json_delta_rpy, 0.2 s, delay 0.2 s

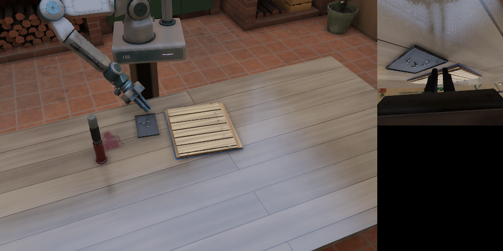R 389 14 42, 39 62 -68, -85 53 0, 10. Base. Camera 1711 56 1097, -74 8 -66, 12 99 0

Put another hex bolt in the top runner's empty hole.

{"arm": {"position": {"x": 0.6, "y": -0.5, "z": -0.4}, "rotation": {"roll": 0.4, "pitch": 0.1, "yaw": -0.2}}}
